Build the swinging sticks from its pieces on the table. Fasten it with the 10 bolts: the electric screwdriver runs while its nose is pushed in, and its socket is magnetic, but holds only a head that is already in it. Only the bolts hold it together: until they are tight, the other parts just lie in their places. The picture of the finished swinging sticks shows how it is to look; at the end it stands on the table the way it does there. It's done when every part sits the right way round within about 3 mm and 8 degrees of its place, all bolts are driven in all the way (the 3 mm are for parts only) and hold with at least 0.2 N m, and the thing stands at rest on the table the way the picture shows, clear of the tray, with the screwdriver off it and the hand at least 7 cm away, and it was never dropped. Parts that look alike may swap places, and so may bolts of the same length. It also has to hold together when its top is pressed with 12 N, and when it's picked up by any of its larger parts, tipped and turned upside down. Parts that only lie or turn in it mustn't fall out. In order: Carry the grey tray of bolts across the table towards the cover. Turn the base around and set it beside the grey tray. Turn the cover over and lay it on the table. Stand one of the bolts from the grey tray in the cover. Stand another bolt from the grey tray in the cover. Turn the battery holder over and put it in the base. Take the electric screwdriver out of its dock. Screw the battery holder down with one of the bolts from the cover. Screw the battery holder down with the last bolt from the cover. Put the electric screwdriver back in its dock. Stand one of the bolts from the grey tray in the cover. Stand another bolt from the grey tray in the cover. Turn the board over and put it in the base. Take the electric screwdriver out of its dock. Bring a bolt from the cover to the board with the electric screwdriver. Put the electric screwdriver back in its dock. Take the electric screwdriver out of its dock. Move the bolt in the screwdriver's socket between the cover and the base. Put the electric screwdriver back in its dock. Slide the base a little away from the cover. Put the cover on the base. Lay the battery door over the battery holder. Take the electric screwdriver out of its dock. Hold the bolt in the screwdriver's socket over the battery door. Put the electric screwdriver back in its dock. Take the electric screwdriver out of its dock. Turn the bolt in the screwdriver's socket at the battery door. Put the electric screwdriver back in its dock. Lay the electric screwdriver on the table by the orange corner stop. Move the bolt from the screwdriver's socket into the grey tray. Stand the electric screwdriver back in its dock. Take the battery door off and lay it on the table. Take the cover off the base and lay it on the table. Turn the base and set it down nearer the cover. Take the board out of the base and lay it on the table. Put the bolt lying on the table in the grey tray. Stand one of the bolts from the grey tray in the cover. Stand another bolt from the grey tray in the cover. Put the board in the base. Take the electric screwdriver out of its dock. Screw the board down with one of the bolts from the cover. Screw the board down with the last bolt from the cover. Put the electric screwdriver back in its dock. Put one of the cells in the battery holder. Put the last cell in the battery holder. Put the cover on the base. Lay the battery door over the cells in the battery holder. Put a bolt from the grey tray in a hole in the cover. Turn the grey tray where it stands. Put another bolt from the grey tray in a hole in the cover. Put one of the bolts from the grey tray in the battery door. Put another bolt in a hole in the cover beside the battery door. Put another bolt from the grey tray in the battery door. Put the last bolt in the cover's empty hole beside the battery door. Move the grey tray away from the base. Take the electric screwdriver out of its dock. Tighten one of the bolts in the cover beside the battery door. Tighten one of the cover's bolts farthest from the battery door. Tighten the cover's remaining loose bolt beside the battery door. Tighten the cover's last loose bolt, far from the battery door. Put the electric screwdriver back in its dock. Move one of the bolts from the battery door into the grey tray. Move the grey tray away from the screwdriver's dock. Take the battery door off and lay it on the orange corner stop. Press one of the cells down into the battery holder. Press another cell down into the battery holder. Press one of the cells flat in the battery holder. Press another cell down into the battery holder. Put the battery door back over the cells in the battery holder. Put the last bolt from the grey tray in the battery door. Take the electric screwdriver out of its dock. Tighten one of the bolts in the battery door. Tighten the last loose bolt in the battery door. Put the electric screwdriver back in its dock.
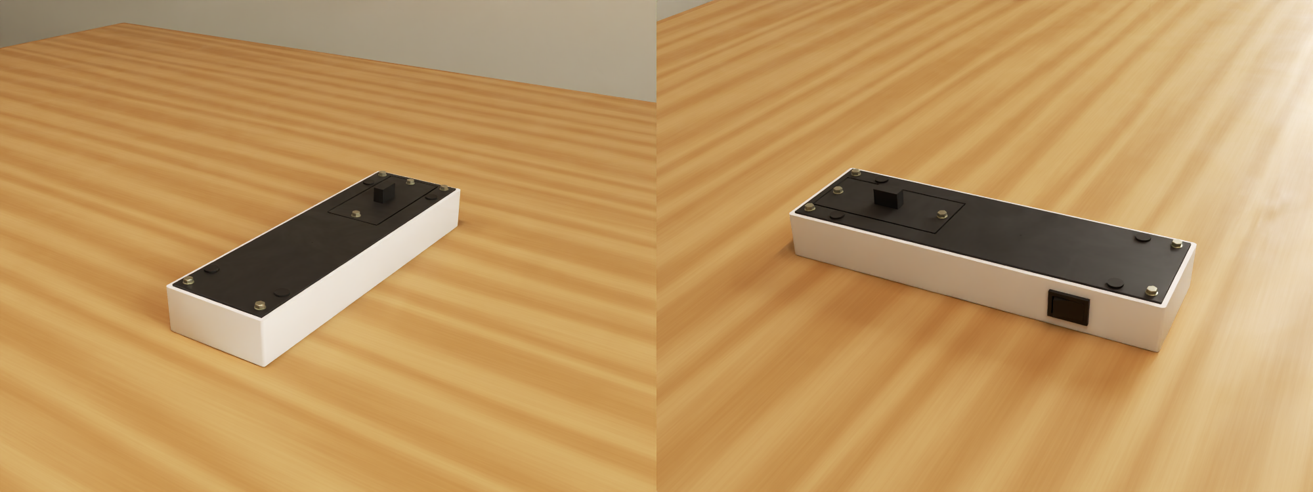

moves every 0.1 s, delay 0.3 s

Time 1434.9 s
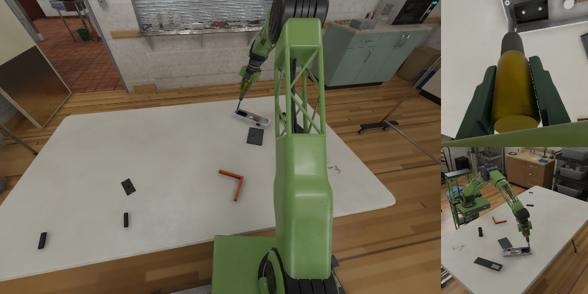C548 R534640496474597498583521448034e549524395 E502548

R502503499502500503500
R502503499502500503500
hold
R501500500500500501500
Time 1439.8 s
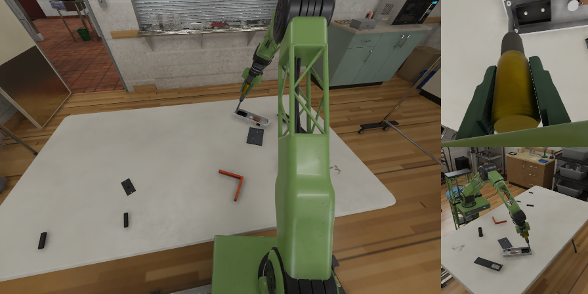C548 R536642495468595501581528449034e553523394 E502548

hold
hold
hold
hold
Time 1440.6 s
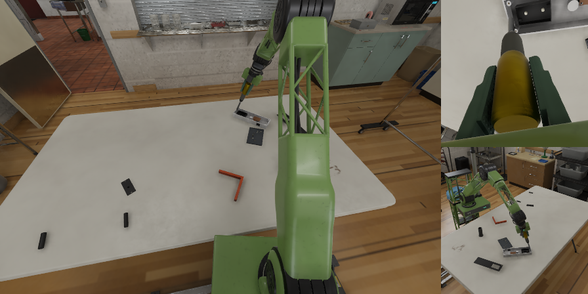C548 R536642495468595501581528449034e553523394 E502548

hold
hold
hold
hold
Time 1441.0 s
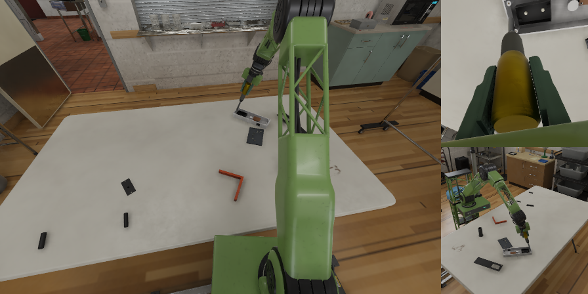C548 R536642495468595501581528449034e553523394 E502548

hold
hold
hold
hold
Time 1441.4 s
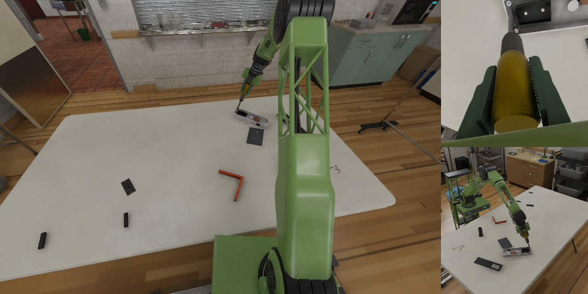C548 R536642495468595501581528449034e553523394 E502548

hold
hold
hold
hold
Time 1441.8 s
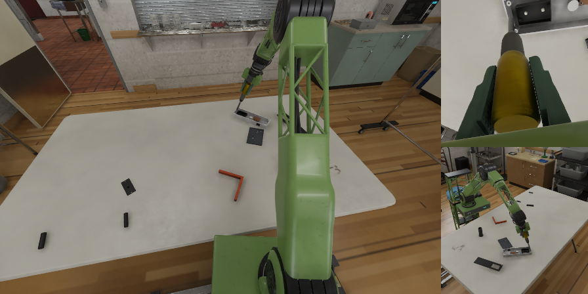C548 R536642495468595501581528449034e553523394 E502548

hold
hold
hold
hold
hold
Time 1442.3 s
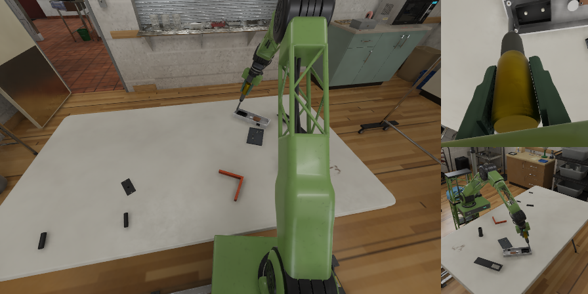C548 R536642495468595501581528449034e553523394 E502548

hold
hold
hold
hold
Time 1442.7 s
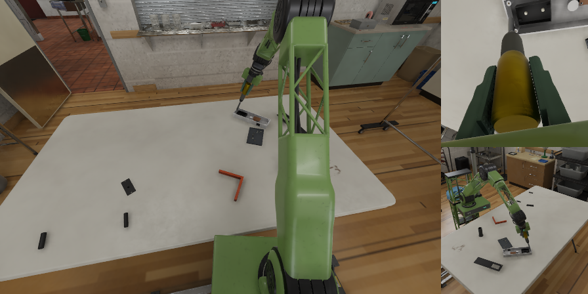C548 R536642495468595501581528449034e553523394 E502548

hold
hold
hold
hold
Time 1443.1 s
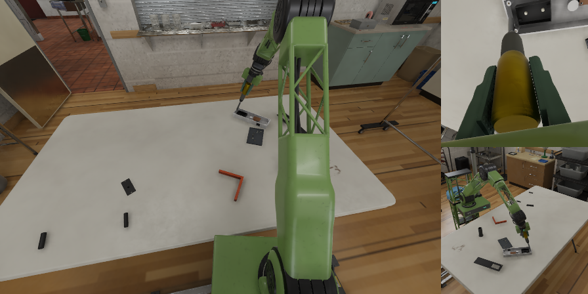C548 R536642495468595501581528449034e553523394 E502548

hold
hold
hold
R500500499
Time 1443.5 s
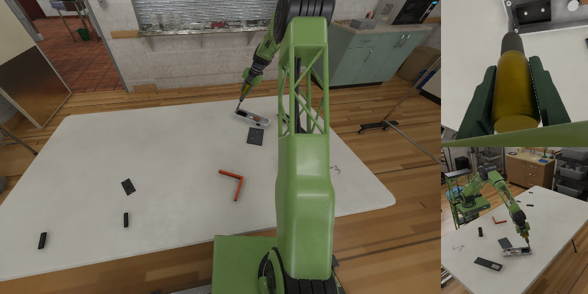C548 R536642495468595501581528449034e553523394 E502548

hold
hold
hold
hold
hold
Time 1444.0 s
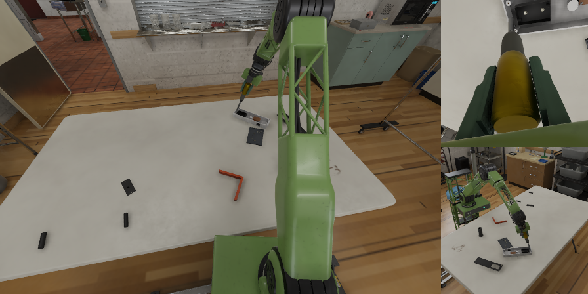C548 R535642495468595501581528449034e553523394 E502548

hold
hold
hold
hold
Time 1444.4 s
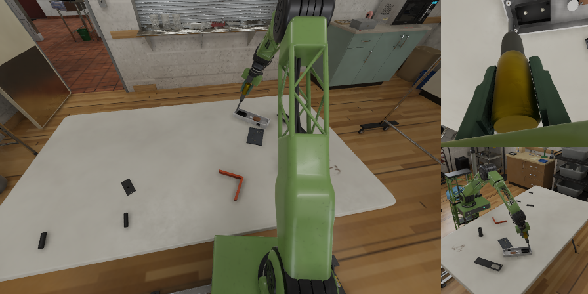C548 R535642495468595501581528449034e553523394 E502548

hold
R499499500
hold
hold
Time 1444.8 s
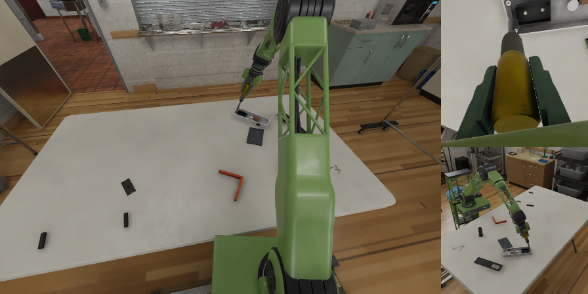C548 R535642495468595501581528449034e553523394 E502548

hold
hold
hold
hold
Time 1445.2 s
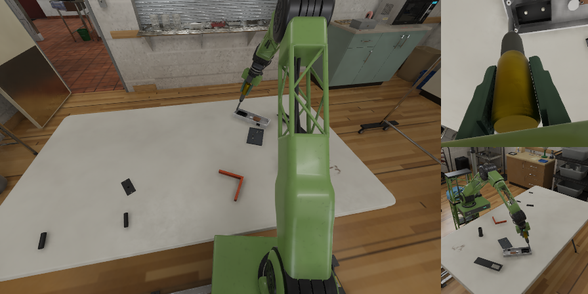C548 R535642495468595501581528449034e553523394 E502548

hold
hold
hold
hold
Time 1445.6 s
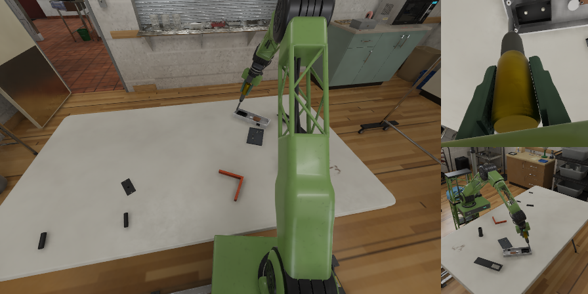C548 R535642495468595501581528449034e553523394 E502548

R500500500
R500502500
R500504500
R500503500
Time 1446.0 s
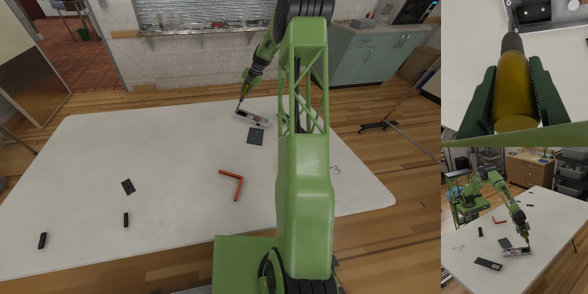C548 R535642495468595501581528449034e553523394 E502548

R501503500501500501500
R501503500
R501504500
R500504500
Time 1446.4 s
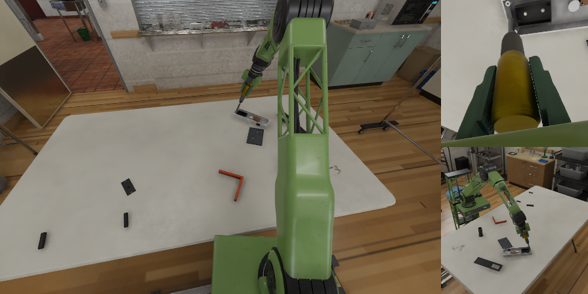C548 R535644495468595501581528449034e553524394 E502548

R500503500
R500502500
hold
R500500500
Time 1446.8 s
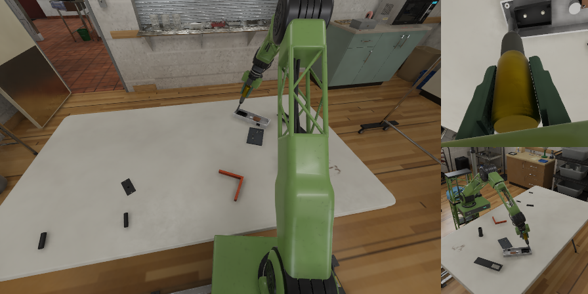C548 R536646495467594502581529449034e553524395 E502548

hold
hold
hold
hold
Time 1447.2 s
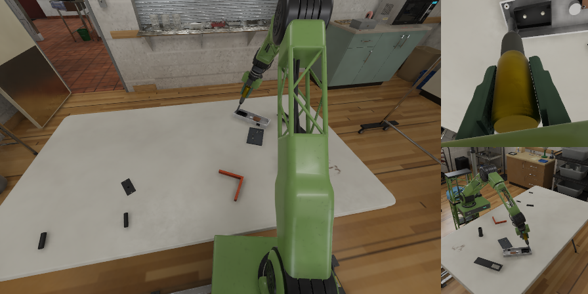C548 R535647495467594502581529449034e553525395 E502548

hold
hold
hold
hold
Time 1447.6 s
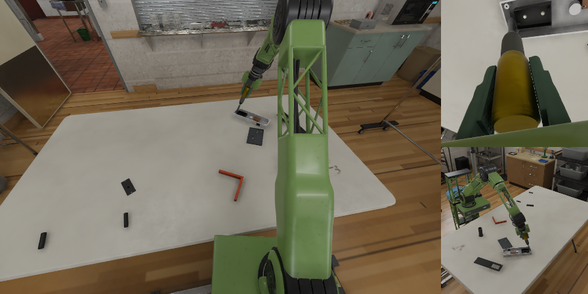C548 R535647495467594502581529449034e553525395 E502548

hold
hold
hold
hold
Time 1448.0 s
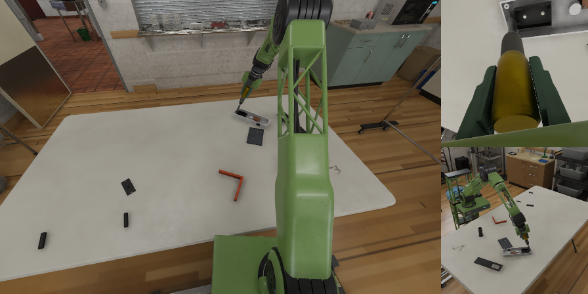C548 R535647495467594502581529449034e553525395 E502548

hold
hold
hold
hold
hold
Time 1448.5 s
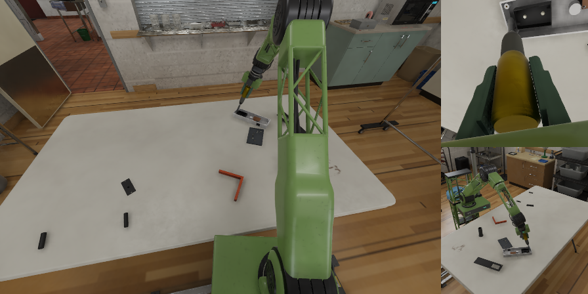C548 R535647495467594502581529449034e553525395 E502548

hold
hold
hold
hold
hold
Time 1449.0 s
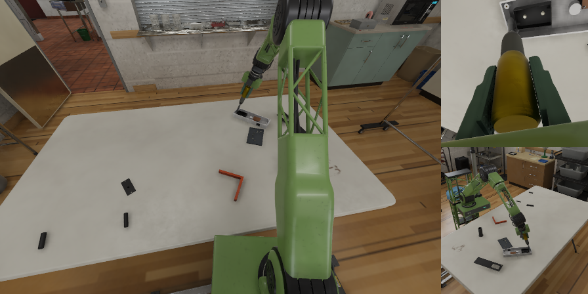C548 R535647495467594502581529449034e553525395 E502548

hold
hold
hold
hold
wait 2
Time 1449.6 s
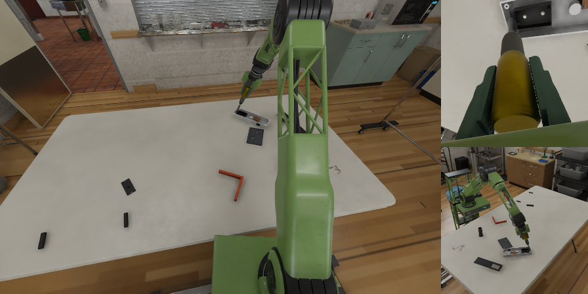C548 R535647495467594502581529449034e553525395 E502548

hold
hold
hold
hold
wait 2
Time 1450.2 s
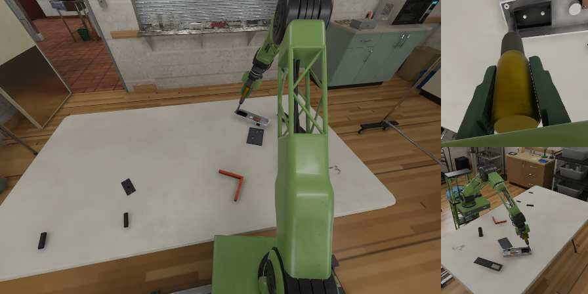C548 R535647495467594502581529449034e553525395 E502548

hold
hold
hold
hold
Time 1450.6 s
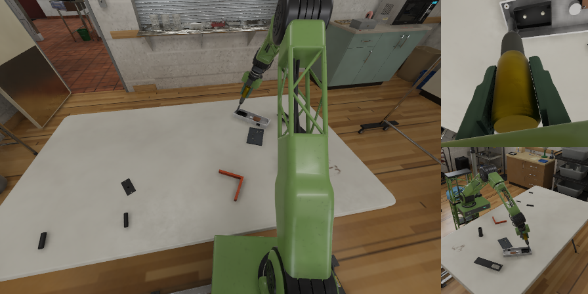C548 R535647495467594502581529449034e553525395 E502548

hold
R501499499
R503500498501500502500
R505502496503500504500
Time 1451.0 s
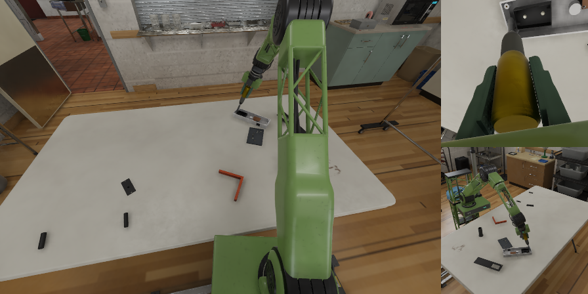C548 R535647495467594502581529449034e553525395 E502548

R507502496503500505500
R507500497503500505500
R507501497503500505500
R506501496503500504500
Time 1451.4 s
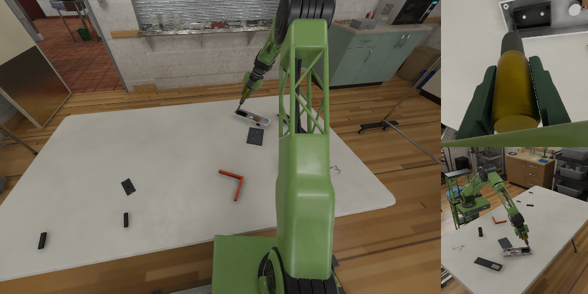C548 R537648494464593504580533450034e555524395 E502548

R505502496503500504500
R505502497503500504500
R506501497502500504500
R505501496502500504500
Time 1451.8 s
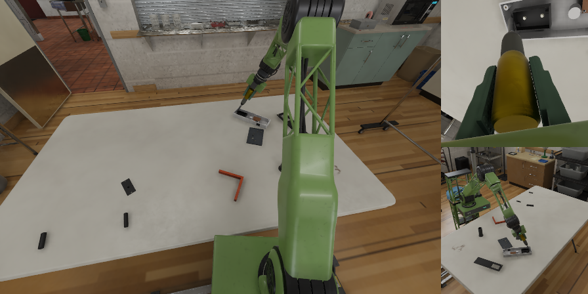C548 R539648493458590508577541451034e559523393 E502548

R504501497502500503500
R503502498502500503500
hold
hold
